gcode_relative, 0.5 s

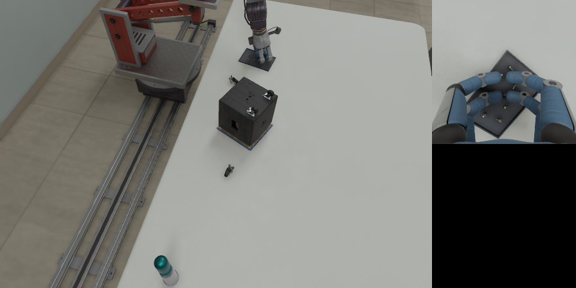R 693 -358 7, 23 5 -97, 51 -86 7, 7, tips 18 -11 131, 18 11 131, -18 11 131, -18 -11 131. Base. Camera 806 -1482 1001, -16 52 -84, 96 29 0

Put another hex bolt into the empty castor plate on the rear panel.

G91 G1 X0.5 Y-1.4 Z0.1 A0.0 B0.0 C-2.3 S6.8
